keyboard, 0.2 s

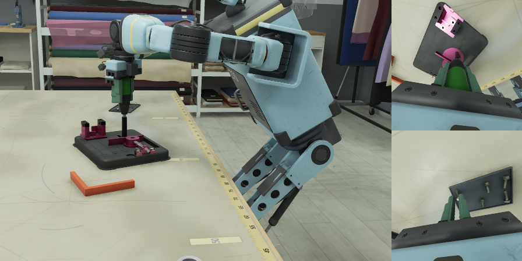R -324 441 1952, -4 99 -11, 31 12 94, 11. L -215 323 1465, 0 100 -1, 61 1 80, 36. Base. Camera 488, 1 28 96, 100 -4 0

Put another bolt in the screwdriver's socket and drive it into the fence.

L> f1 x36
